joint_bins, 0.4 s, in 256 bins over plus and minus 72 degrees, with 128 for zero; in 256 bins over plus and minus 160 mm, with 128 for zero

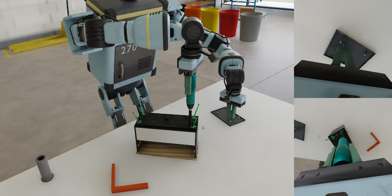R joints 121 16 -99 66 -76 90 24, 584 -108 312, -1 -1 -100, 41 -91 1, 36. L joints 74 33 -72 77 -117 82 -42, 534 228 28, 0 0 -100, -99 -11 0, 12. Torso joints 469. Base. Camera 1143 -685 716, -72 50 -48, 60 80 -7

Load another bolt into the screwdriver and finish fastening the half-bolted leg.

128 128 128 128 128 128 128 0 127 126 127 125 127 126 127 28 128 128 128 128
